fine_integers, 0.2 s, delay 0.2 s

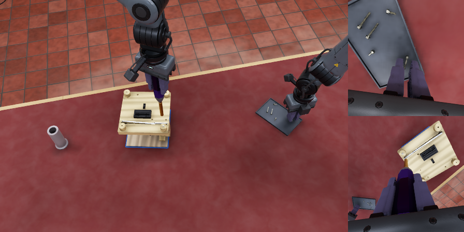R 386 71 331, 0 1 -100, 0 -100 -1, 29. L 89 456 23, 0 0 -100, -64 77 0, 13. Base. Camera 874 406 1078, -47 -28 -84, -46 89 -4
38566,7124,33128,-31351,50,-48,2913,8863,45608,2287,-10654,29537,2,1289,0,0,0

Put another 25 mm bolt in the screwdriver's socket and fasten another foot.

36559,6018,37129,-31365,51,1,1905,8852,45642,1654,-10668,29522,14,1289,-2,6,0
